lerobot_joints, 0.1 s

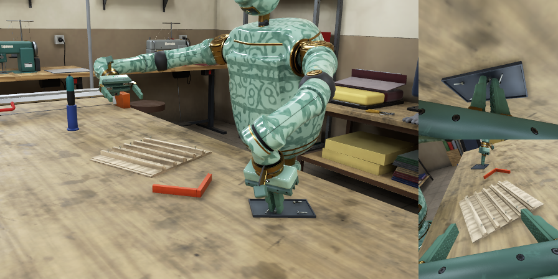R joints 75 66 -64 83 -61 90 -112, 534 -277 166, 0 92 -40, 100 0 0, 110. L joints 92 46 -95 33 -123 125 -36, 523 507 21, -39 -16 -90, 37 -93 0, 9. Torso joints 212. Base. Camera 1206 1175 439, -57 -78 -26, -81 58 2
{"right_j1.pos": 75.3, "right_j2.pos": 65.7, "right_j3.pos": -64.3, "right_j4.pos": 83.1, "right_j5.pos": -61.5, "right_j6.pos": 89.6, "right_j7.pos": -112.4, "right_grip.pos": 100, "left_j1.pos": 92.3, "left_j2.pos": 45.9, "left_j3.pos": -95.4, "left_j4.pos": 32.8, "left_j5.pos": -123.4, "left_j6.pos": 125.4, "left_j7.pos": -36.3, "left_grip.pos": 8, "t1.pos": 211.7, "forward.pos": 0.0, "left.pos": 0.0, "turn_left.pos": 0.0}

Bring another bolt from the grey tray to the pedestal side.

{"right_j1.pos": 75.3, "right_j2.pos": 65.7, "right_j3.pos": -64.3, "right_j4.pos": 83.1, "right_j5.pos": -61.5, "right_j6.pos": 89.6, "right_j7.pos": -112.4, "right_grip.pos": 100, "left_j1.pos": 91.8, "left_j2.pos": 45.8, "left_j3.pos": -95.1, "left_j4.pos": 32.8, "left_j5.pos": -123.2, "left_j6.pos": 124.8, "left_j7.pos": -35.9, "left_grip.pos": 8, "t1.pos": 211.8, "forward.pos": 0.0, "left.pos": -0.1, "turn_left.pos": 0.0}
